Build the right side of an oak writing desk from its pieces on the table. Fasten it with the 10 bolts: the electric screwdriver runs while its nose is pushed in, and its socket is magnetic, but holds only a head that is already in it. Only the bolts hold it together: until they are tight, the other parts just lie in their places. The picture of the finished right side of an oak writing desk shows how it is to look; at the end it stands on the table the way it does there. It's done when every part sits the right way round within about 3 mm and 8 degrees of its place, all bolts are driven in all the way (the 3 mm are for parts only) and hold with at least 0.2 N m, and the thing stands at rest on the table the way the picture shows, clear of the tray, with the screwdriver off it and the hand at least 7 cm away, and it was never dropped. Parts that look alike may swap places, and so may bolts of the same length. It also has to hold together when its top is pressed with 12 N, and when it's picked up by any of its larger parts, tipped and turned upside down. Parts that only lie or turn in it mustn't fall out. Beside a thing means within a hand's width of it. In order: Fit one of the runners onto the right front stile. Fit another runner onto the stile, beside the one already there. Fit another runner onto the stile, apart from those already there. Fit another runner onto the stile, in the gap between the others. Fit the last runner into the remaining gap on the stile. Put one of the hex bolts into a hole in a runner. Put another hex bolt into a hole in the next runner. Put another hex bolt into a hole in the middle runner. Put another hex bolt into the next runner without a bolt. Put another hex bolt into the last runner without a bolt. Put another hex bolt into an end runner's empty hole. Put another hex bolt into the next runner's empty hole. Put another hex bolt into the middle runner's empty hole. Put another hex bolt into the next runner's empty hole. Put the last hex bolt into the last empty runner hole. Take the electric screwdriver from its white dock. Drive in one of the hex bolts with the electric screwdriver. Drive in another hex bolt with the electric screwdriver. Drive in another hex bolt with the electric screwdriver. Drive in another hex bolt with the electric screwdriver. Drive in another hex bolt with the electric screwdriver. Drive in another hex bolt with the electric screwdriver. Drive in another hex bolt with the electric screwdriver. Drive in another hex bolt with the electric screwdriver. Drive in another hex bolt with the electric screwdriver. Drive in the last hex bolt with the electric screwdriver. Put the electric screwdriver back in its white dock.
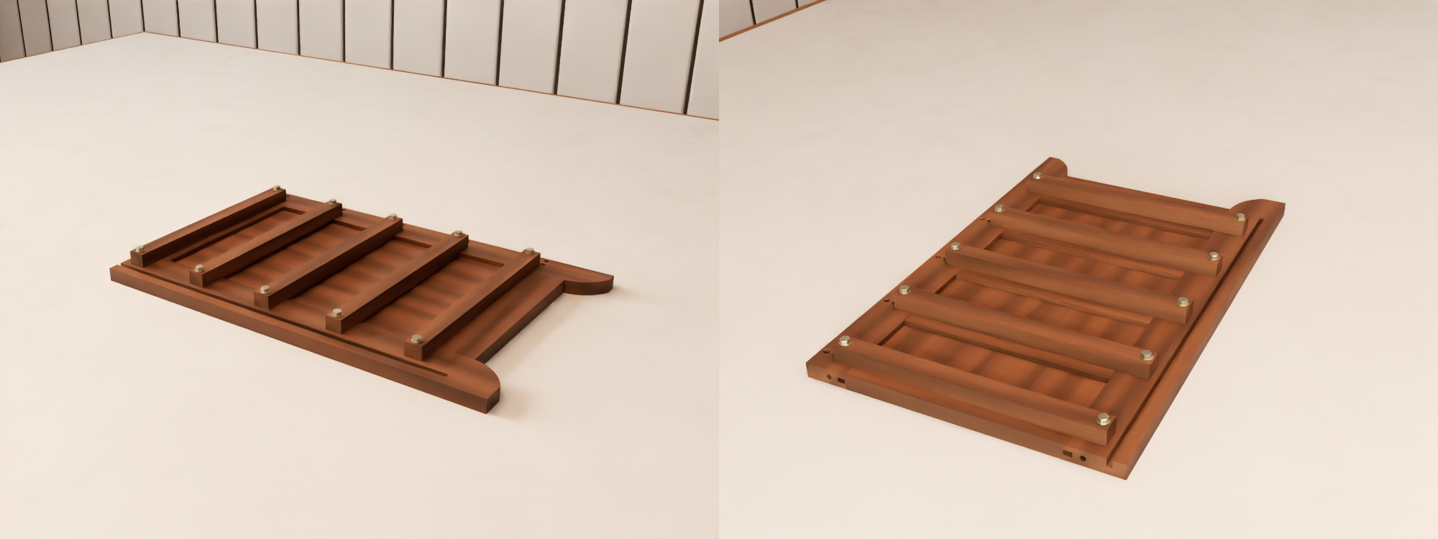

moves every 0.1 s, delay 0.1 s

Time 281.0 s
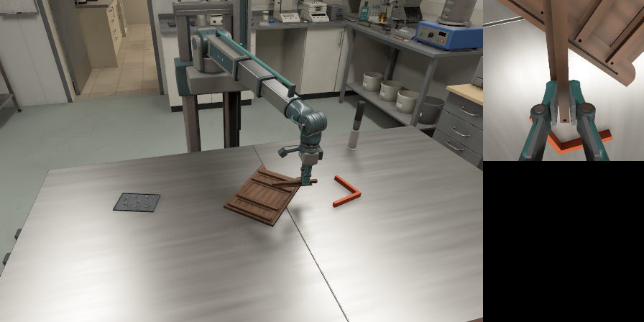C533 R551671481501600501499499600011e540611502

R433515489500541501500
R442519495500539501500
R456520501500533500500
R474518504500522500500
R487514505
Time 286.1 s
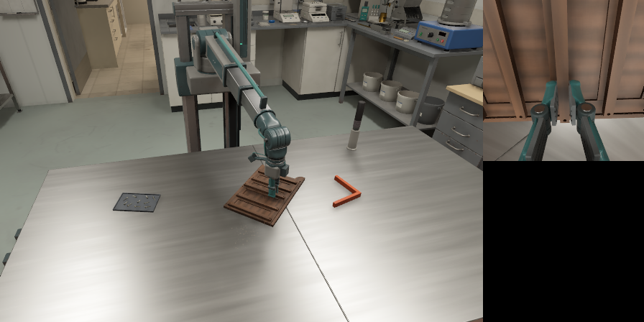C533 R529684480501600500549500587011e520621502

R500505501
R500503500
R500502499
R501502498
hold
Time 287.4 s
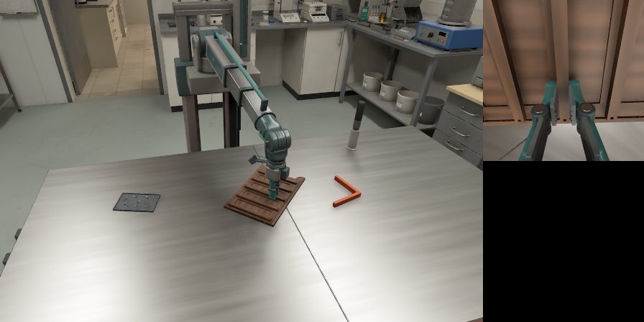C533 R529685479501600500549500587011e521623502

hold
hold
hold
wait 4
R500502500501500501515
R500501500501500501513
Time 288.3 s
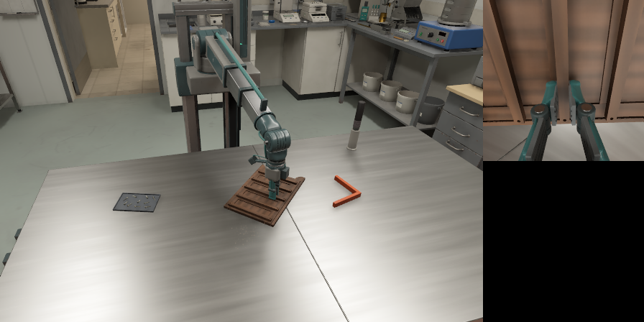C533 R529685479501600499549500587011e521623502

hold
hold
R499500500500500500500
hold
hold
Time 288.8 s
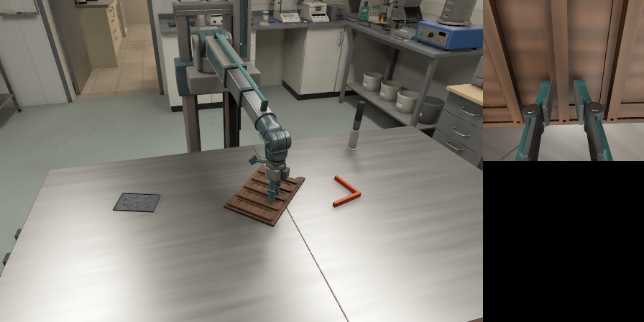C533 R529686479501600500549500587024e521623502

R500500500
hold
hold
hold
hold
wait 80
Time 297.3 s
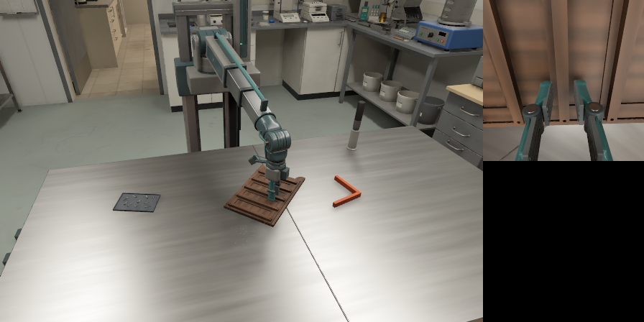C533 R529686479501600500549500587024e521623502

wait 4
R500499500
R499494500
R497488500500500501500
R488480500502501503500
R476475501503501506500
R460474501505501508500
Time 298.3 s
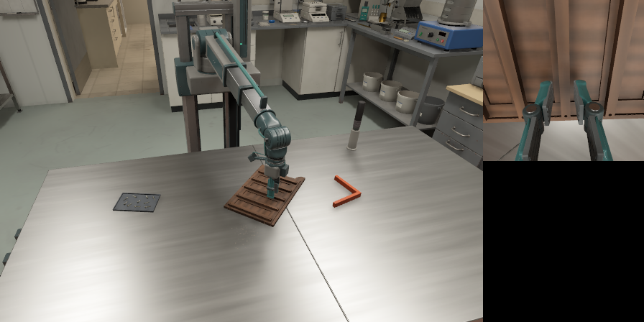C533 R526681480498600501550500587024e519619501

R446475501505501508486
R435479501505501508500
R429483500505501508500
R428487501504501508500
R428491501504501507500
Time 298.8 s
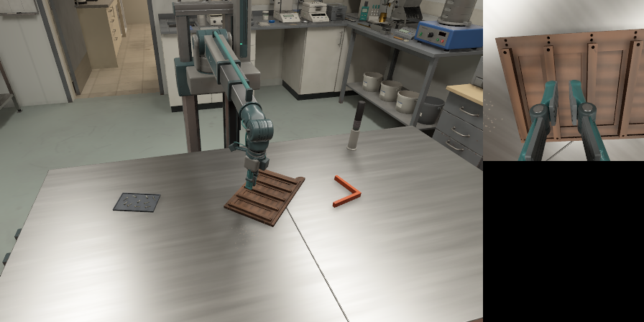C533 R502672480488599508551500586011e503612499

R429493501504501507500
R428493500504501507500
R429493500504501507500
R429494501504501506500
R429496502504501506500
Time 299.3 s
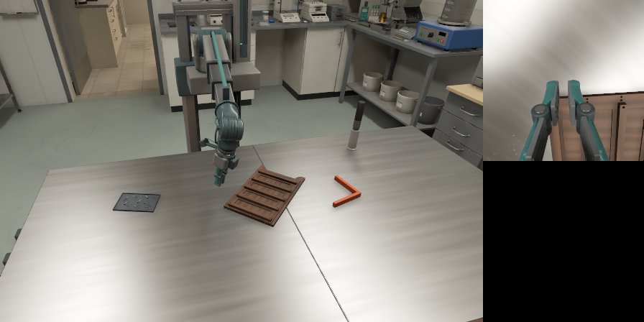C533 R474669480480597513552499585010e483610496

R429497502504500506500
R429498501504500507500
R429498501504501507500
R428500502503501507500
R427503503503501506500
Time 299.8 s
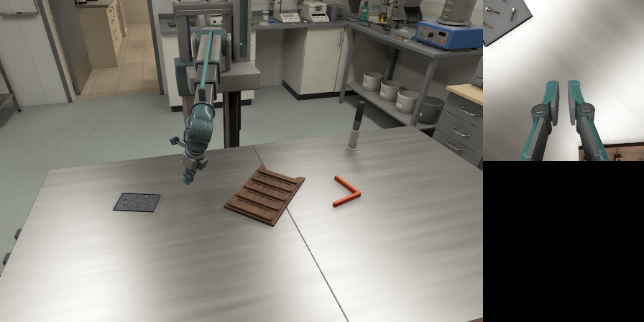C533 R446668480472594518553499585010e463611494

R427505502504501506500
R428506501504501507500
R429508500505501508500
R431510501505501508500
R434514500505501508500
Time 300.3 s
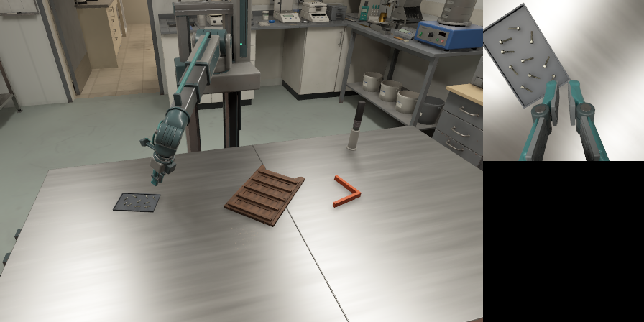C533 R417671481464590524554499584010e442615491

R440517499505501509500
R454519499505501508500
R469518499504500507500
R484515500503500505500
R493512501
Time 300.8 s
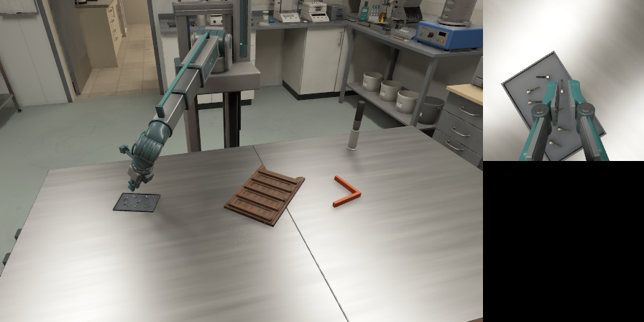C533 R400678481456585530555499583010e431624487

hold
hold
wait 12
R500501499
R500503499
R501506499
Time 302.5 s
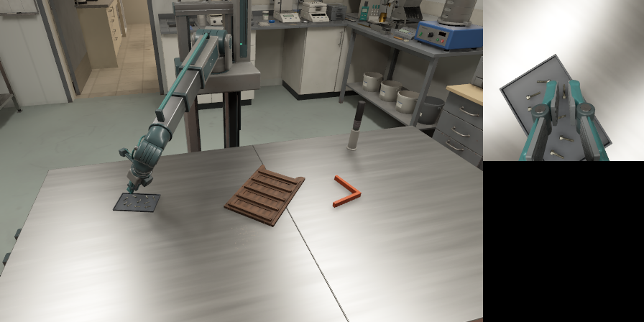C533 R399679481455584530555499583010e431626487

R502511499500501500500
R502514500500502500500
R501515500
R500514501
R499511501
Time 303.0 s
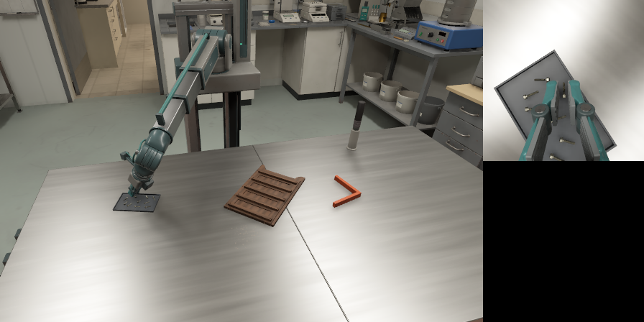C533 R400684481455584531557499582010e431631486

R500507501
R500504500
hold
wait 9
R500502500500500499495
R500502500500500499495
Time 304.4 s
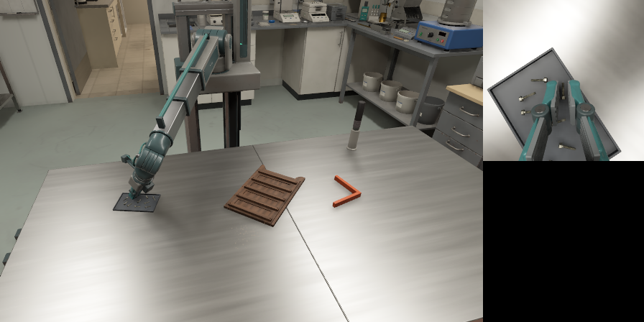C533 R400686481455584531557500582010e431632486

R500502500500500499495
hold
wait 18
R500500500
R500496499
R502490499498500497500
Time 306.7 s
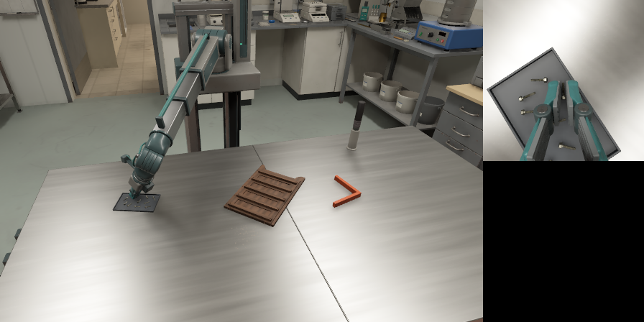C533 R400686481456584531557499582007e430632486

R510480499494499491500
R522473498489499484500
R539469497485499478500
R554470495482499474500
R566474493482498473500
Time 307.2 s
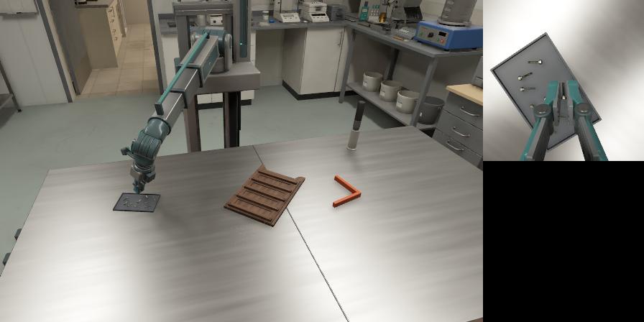C533 R409677480474595518556499583007e430618493

R571479492483498474500
R573484491484498475500
R572488490485499475500
R573493490485499476500
R573498490486499476500
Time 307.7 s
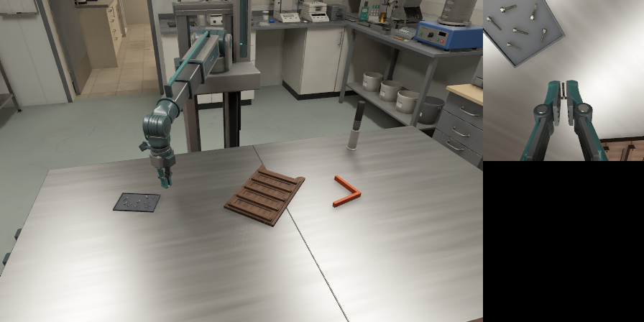C533 R437670476507600496554499584007e438609502

R575500490486499476500
R576501491486499475500
R575502492485498474500
R573505493484498473500
R570510493483498471500
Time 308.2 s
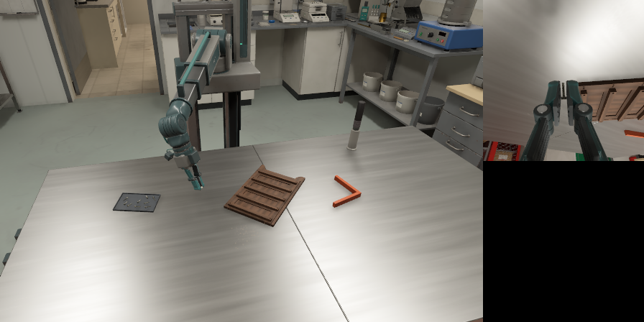C533 R467671473540589478551498586007e448614509

R565514493483499470500
R550518493485499473500
R533519494488499478500
R517518496492499486500
R507515498
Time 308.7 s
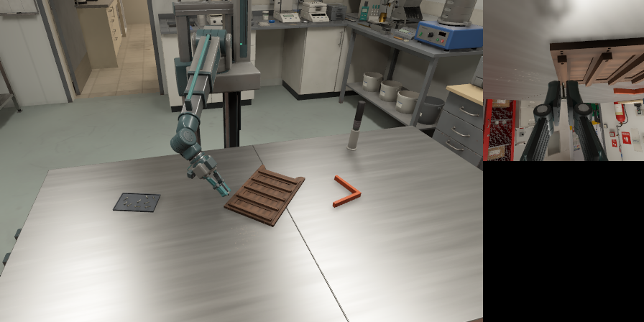C533 R486677470566566464549498587007e451631514

R502511500498500497500
hold
R500503501500500499500
hold
hold
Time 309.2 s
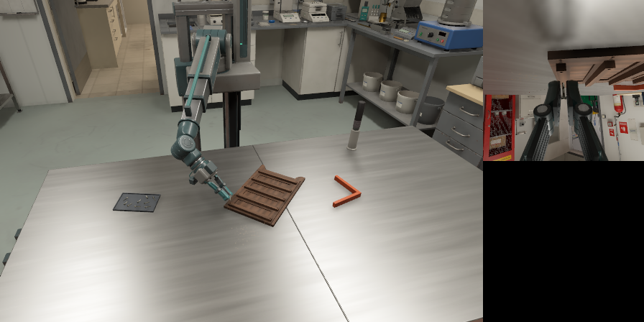C533 R486680470568563463549498587007e450634514

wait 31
R500502499
R500504499
R500506499
R499507499
R499507499
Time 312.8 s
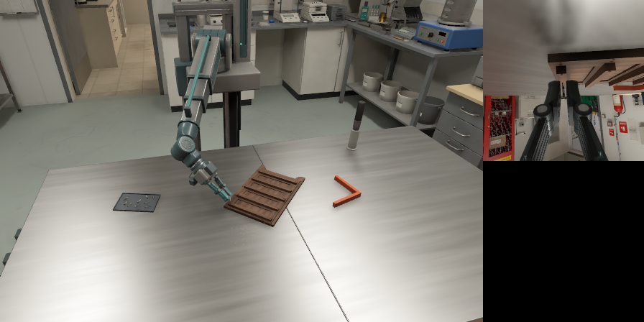C533 R486681470568563463549498587007e450636514

R499506499
R500504500
R500503500
R500503499
hold
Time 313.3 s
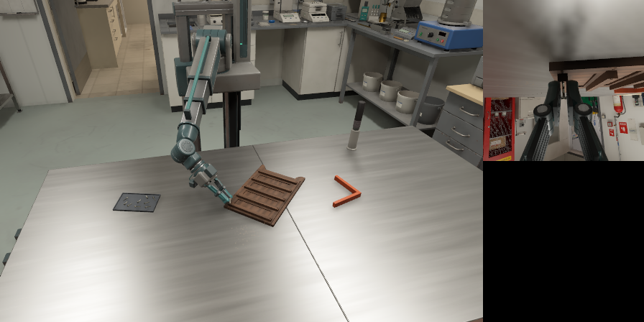C533 R486683470568563463549498587007e450637514

R500502499
R500502500
R500502500
R500502500
hold
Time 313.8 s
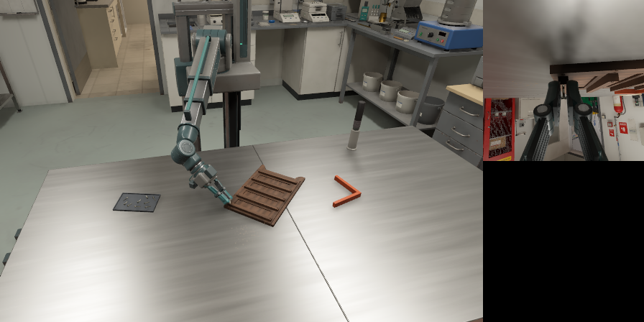C533 R486684470568563463549498587007e450638513

hold
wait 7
R500500500500500500504
hold
hold
hold
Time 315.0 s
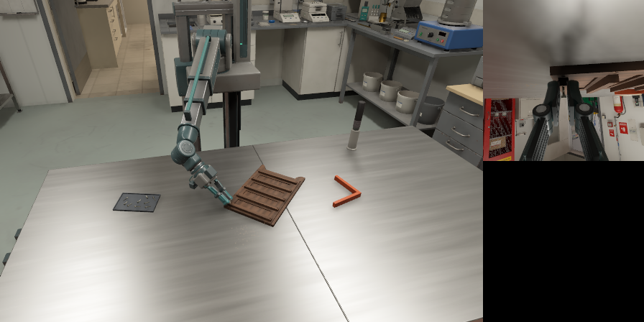C533 R486684470568563463549498587011e450638514

hold
hold
hold
hold
hold
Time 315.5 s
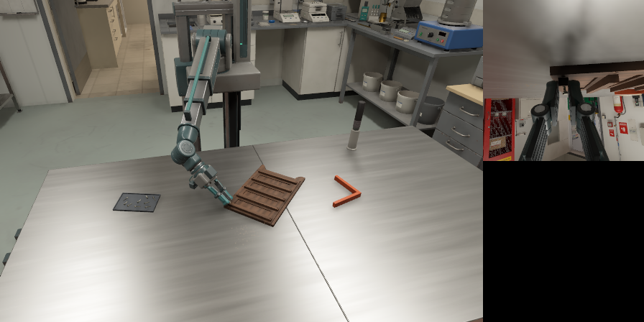C533 R486684470568563463549498587011e450638514

hold
hold
hold
hold
hold
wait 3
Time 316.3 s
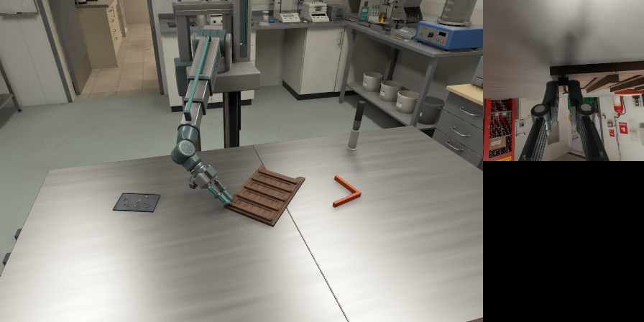C533 R486684470568563463549498587011e450638514

hold
hold
hold
hold
hold
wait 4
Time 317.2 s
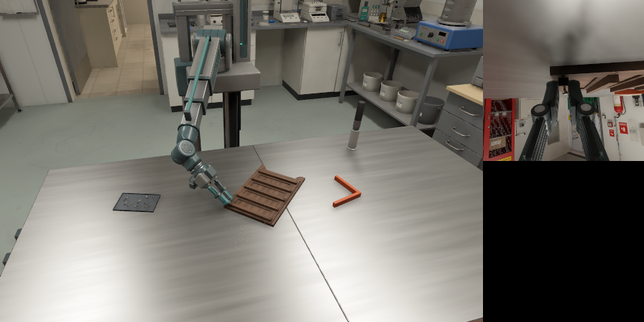C533 R486684470568563463549498587011e450638514

hold
hold
hold
hold
hold
hold
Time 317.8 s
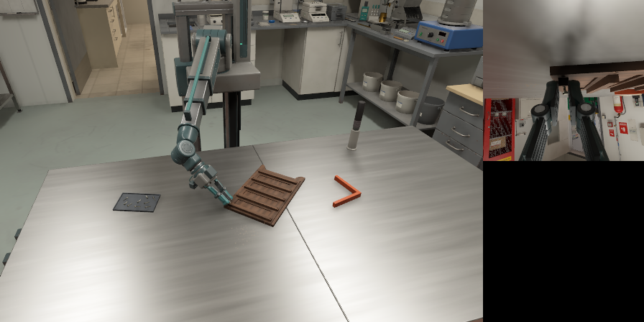C533 R486684470568563463549498587011e450638514

hold
hold
hold
hold
hold
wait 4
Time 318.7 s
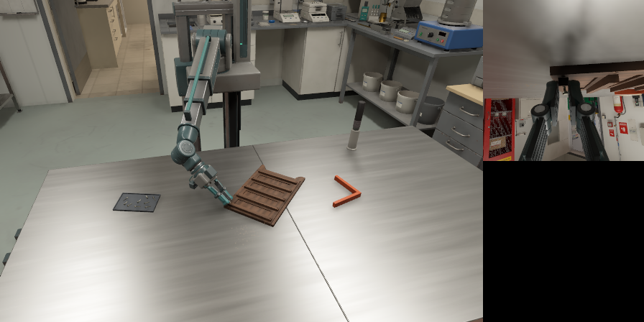C533 R486684470568563463549498587011e450638513

hold
hold
hold
hold
hold
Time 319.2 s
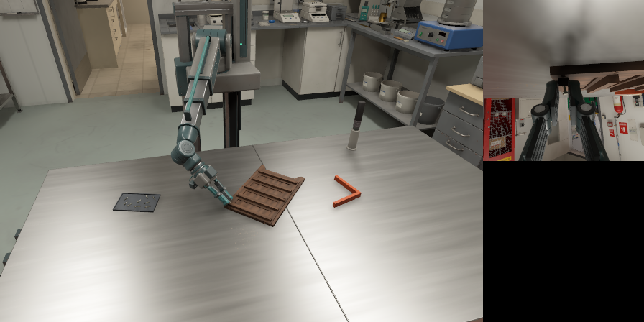C533 R486684470568563463549498587011e450638514

hold
hold
hold
hold
hold
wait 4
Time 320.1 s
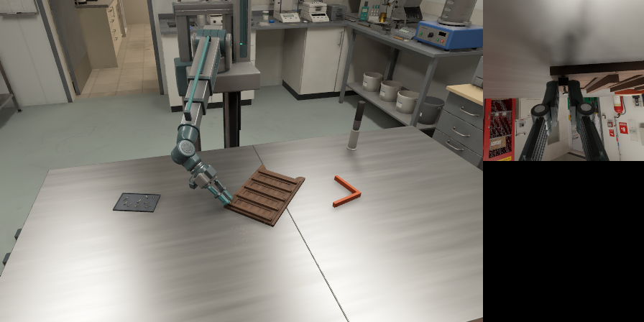C533 R486684470568563463549498587011e450638514

hold
hold
hold
hold
hold
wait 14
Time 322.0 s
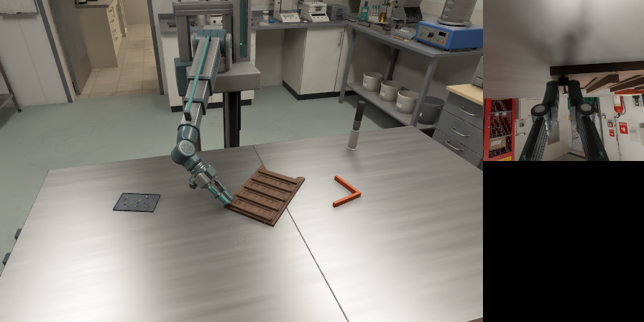C533 R486684470568563463549498587011e450638514

hold
hold
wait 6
R500499500
R500495500
R498489501501497503500
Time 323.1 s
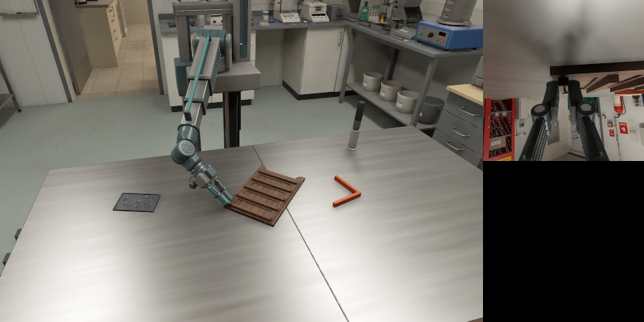C533 R486684470568563463549498587011e450638514

R491480503504489509500
R480473505507480517500
R464472506508473524500
R451475507508469528500
R440481507506468529500
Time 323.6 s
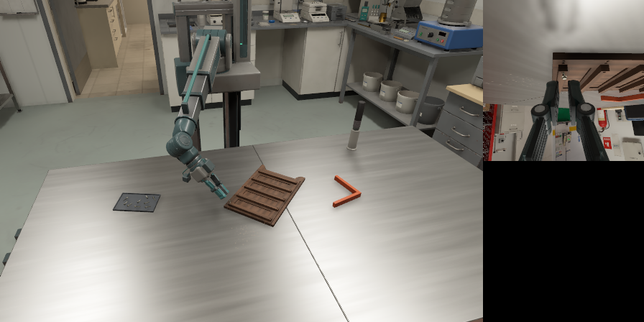C533 R479676471561577481530499595011e447623504

R433485507505469529500
R428488508502471527500
R426490509500472526500
R426493509498473525500
R426495508496473525500
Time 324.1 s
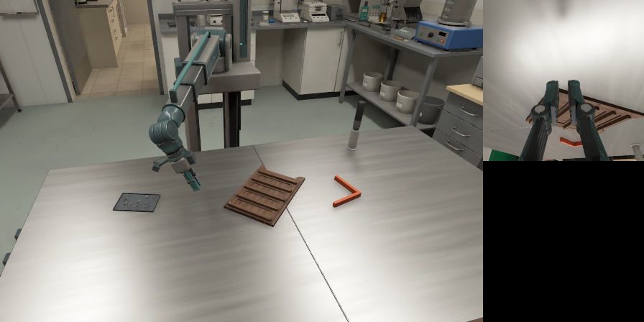C533 R453670474532595503490500600011e439611497

R427499507494473525500
R427501506493473524500
R427502506491473524500
R428503506489472523500
R428505507486470523500
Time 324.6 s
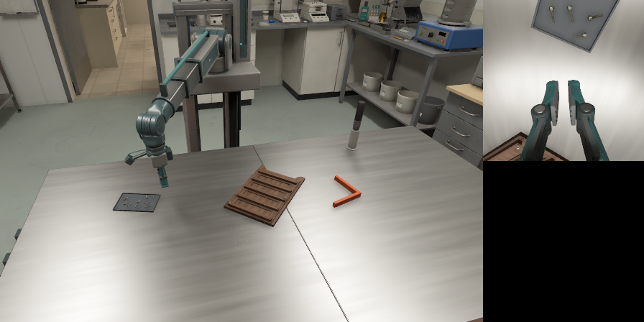C533 R424669476499600500456500590011e430609502

R429507507483469523500
R433511506480467523500
R441514504478467522500
R456516503479470519500
R470517502482476515500
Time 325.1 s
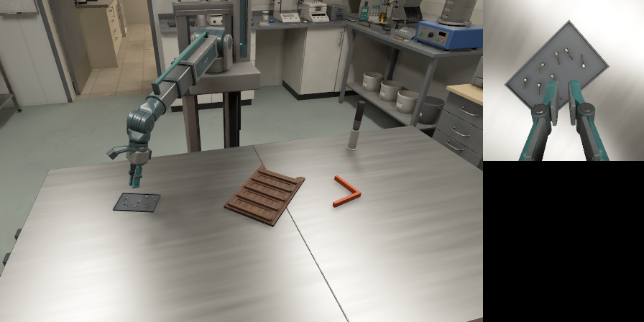C533 R398673478477593470422501563011e419617521

R483516502487484510500
R492514501
R496510501
hold
hold
